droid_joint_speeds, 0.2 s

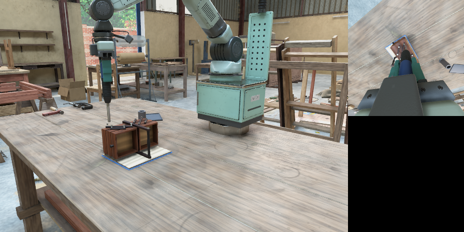R joints 1 43 -17 75 13 64 -1, 567 -143 290, 0 0 -100, -32 -95 -1, 31. Camera 1030 668 389, -68 -69 -26, -71 70 -1

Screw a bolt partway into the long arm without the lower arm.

[0.00, 0.02, 0.01, 0.03, 0.01, -0.05, -0.01, 1.00]
